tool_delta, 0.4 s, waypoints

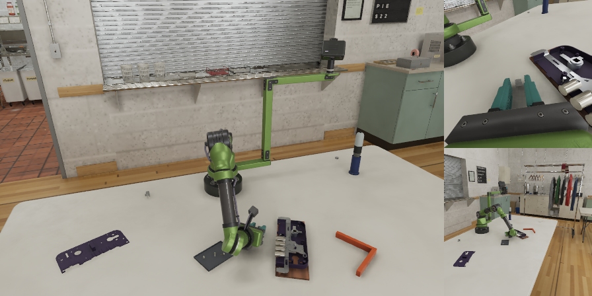R 111 707 896, 43 40 81, 88 0 -47, 28. Camera 725, -1 40 91, 100 2 0

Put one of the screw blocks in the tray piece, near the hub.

R510500489500499500503
